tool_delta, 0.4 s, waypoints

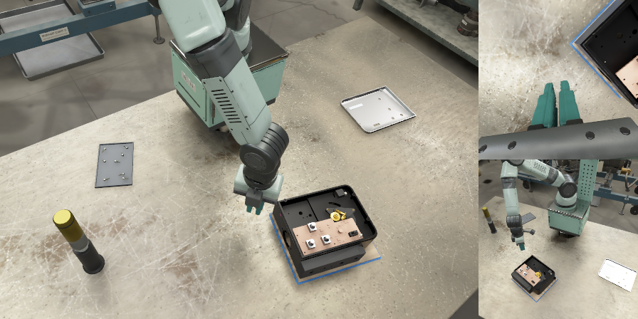R 92 722 412, 4 100 2, 96 -3 -29, 10. Camera 829, 6 80 60, 100 -8 0

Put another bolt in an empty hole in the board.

R489357501495503555510
